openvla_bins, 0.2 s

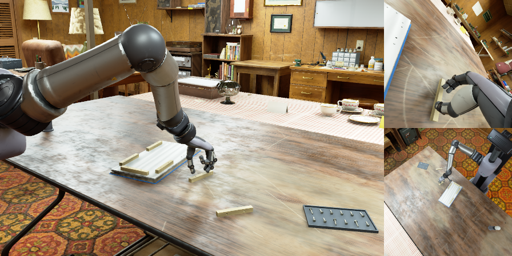R 23 119 1070, -1 96 28, 92 -10 38, 30, tips 13 18 104, 20 61 105, 5 61 105, -8 34 56. Base. Camera 438, 1 -96 -27

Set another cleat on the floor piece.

128 128 127 128 101 120 95 128 128 128 128 128 128 128 128 128 128 128 128 128 128 128
